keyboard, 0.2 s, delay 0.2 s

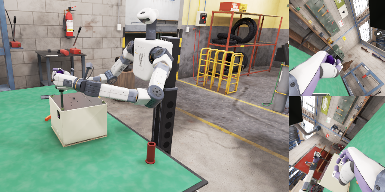R -489 460 1529, 60 -20 -78, -80 -3 -60, 0, tips 18 36 107, 18 58 108, 6 43 74, -10 40 66, -21 39 60. L -419 284 1116, -61 -8 79, 78 12 61, 0, tips 35 -64 103, 20 -37 69, 5 -36 68, -9 -32 64, -22 -30 62. Base. Camera 655, 2 32 95, 100 -5 0

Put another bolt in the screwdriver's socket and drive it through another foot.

-
